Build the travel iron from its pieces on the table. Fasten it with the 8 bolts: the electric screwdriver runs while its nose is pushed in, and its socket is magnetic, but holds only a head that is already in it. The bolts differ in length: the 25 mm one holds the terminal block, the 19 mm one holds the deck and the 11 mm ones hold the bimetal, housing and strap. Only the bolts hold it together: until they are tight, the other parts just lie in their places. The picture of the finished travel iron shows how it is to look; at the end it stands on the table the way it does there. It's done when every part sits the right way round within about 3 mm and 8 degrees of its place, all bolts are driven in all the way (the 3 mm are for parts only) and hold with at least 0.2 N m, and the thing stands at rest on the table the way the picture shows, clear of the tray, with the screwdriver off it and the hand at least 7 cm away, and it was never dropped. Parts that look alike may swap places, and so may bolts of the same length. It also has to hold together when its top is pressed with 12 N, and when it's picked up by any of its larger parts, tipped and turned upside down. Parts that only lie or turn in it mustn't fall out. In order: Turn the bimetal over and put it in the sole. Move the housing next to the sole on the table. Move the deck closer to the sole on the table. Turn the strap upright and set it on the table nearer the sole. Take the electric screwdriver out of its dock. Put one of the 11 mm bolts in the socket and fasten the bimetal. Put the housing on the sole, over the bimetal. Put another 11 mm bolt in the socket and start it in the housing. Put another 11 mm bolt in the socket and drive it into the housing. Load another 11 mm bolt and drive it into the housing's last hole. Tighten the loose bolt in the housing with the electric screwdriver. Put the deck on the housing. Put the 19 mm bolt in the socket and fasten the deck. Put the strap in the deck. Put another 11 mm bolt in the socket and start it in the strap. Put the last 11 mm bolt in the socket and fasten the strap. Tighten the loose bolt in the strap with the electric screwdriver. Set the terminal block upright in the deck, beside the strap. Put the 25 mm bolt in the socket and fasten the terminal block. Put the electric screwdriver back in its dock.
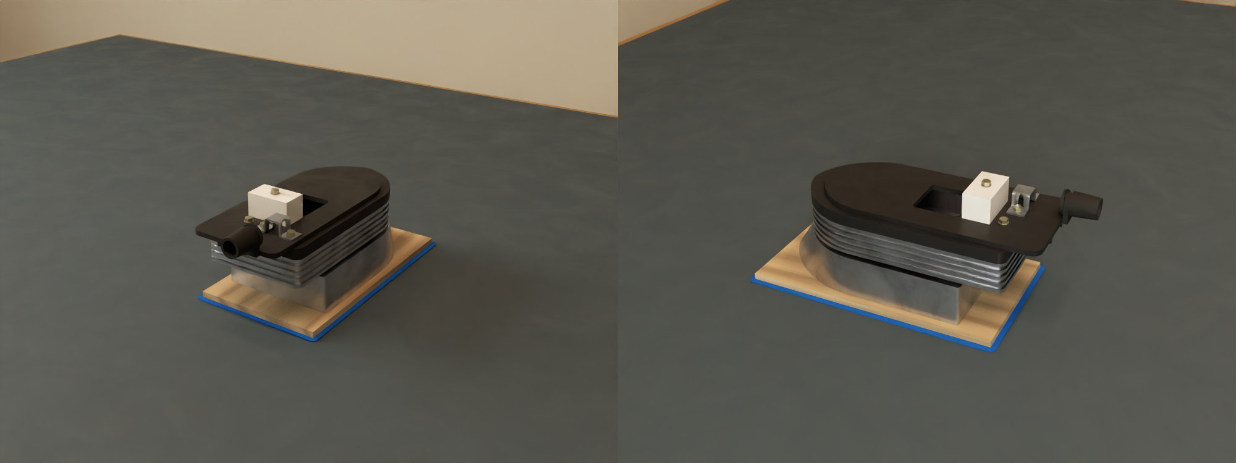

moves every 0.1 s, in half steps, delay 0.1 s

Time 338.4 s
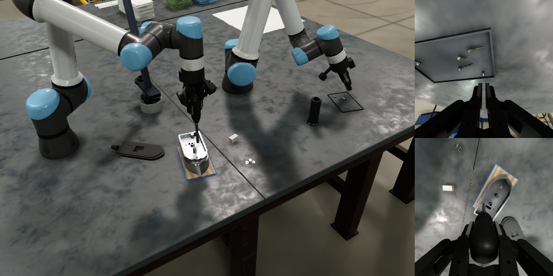C538 R482667507498600500429498429035 L647705596547588500500500600006

hold
hold
R500508500
hold
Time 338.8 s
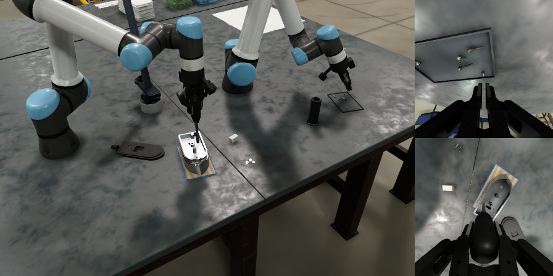C538 R482667507498600500429498429035 L647705596547588500500500600006

hold
R500510498
hold
hold
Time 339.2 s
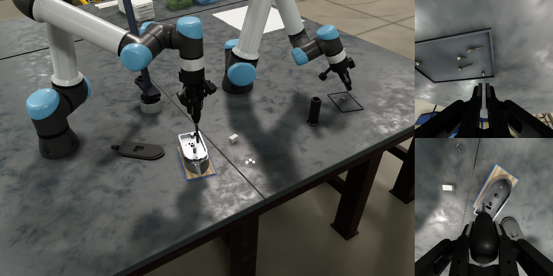C538 R482667507498600500430498429035 L647705596547588500500500600006

R500508500
hold
hold
R500510500
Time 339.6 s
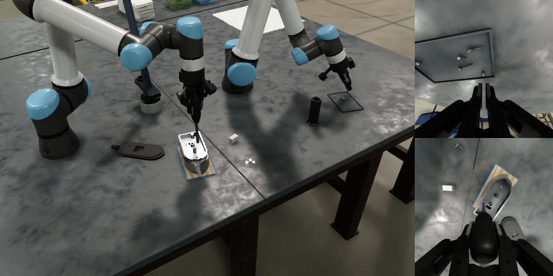C538 R482667507498600500429498429035 L647705596547588500500500600006

hold
hold
R500508500
hold
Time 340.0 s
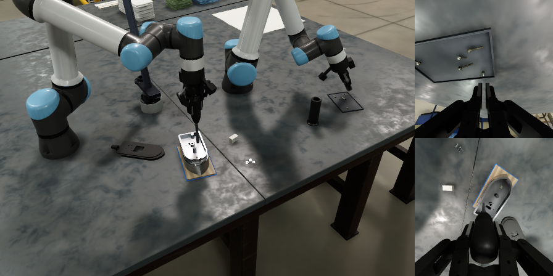C538 R482667507498600500429498429035 L647705596547588500500500600006

hold
hold
hold
hold
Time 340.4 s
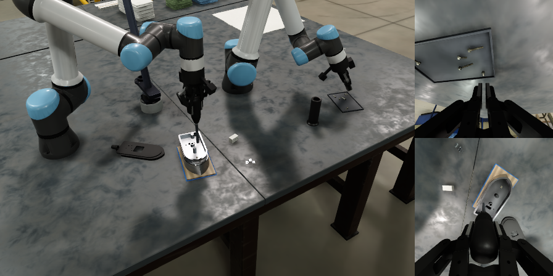C538 R482667507498600500429498429035 L647705596547588500500500600006

hold
hold
hold
hold
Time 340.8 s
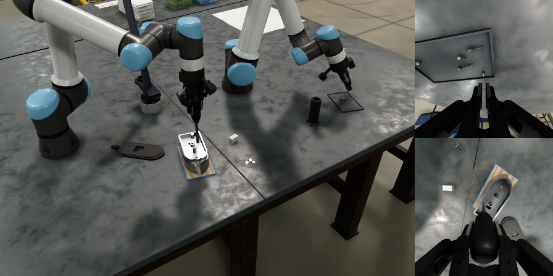C538 R482667507498600500429498429035 L647705596547588500500500600006

hold
hold
hold
hold
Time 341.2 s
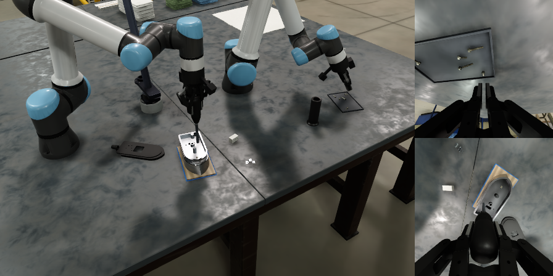C538 R482667507498600500429498429035 L647705596547588500500500600006

hold
hold
hold
hold
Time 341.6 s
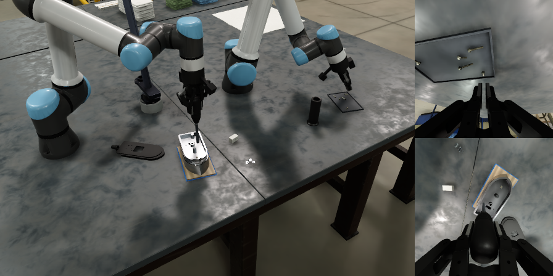C538 R482667507498600500429498429035 L647705596547588500500500600006

hold
hold
hold
hold
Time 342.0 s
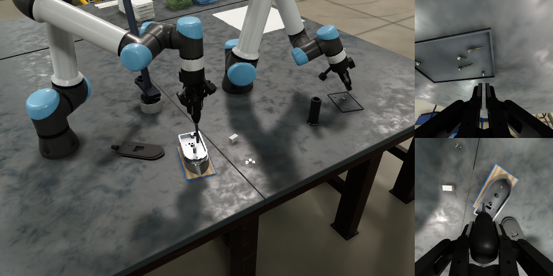C538 R482667507498600500429498429035 L647705596547588500500500600006

hold
hold
hold
hold
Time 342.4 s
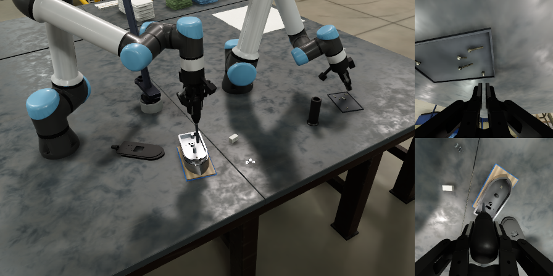C538 R482667507498600500429498429035 L647705596547588500500500600006

hold
hold
hold
hold
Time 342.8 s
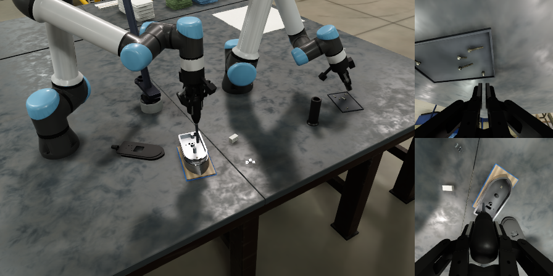C538 R482667507498600500429498429035 L647705596547588500500500600006

hold
hold
hold
hold
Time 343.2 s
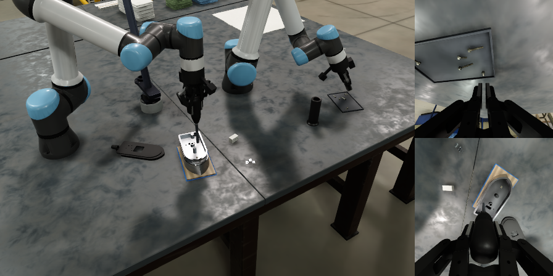C538 R482667507498600500429498429035 L647705596547588500500500600006

hold
hold
hold
hold
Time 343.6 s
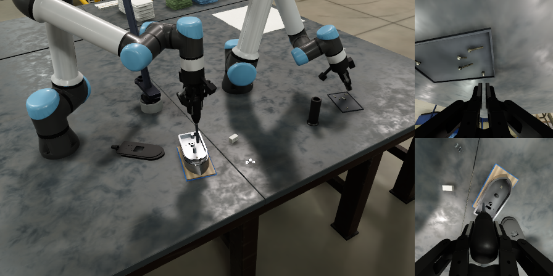C538 R482667507498600500429498429035 L647705596547588500500500600006

hold
hold
R500510500
hold
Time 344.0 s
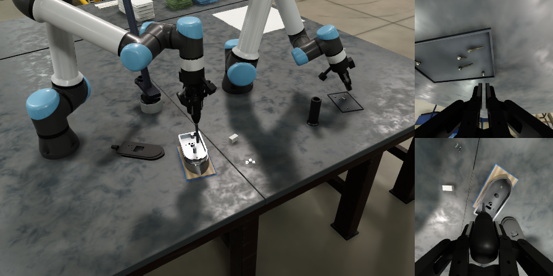C538 R482667507498600500429498429035 L647705596547588500500500600006

hold
hold
hold
hold
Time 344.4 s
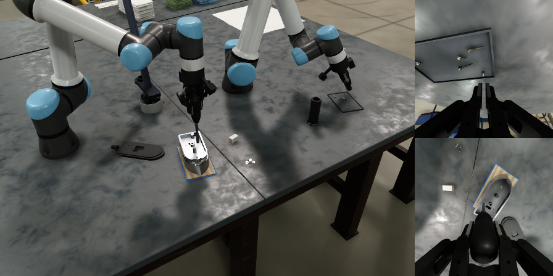C538 R482667507498600500429498429035 L647705596547588500500500600006

hold
hold
hold
hold
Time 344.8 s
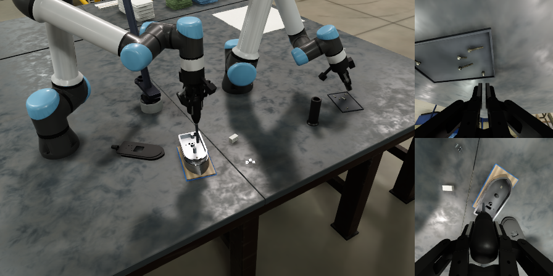C538 R482667507498600500429498429035 L647705596547588500500500600006

hold
hold
hold
hold
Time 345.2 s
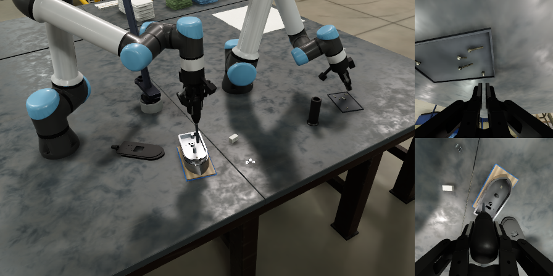C538 R482667507498600500429498429035 L647705596547588500500500600006

hold
hold
hold
hold
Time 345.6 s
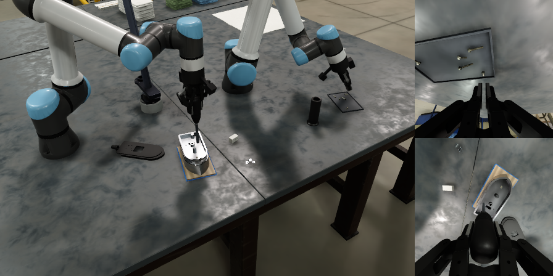C538 R482667507498600500429498429035 L647705596547588500500500600006

hold
hold
hold
hold
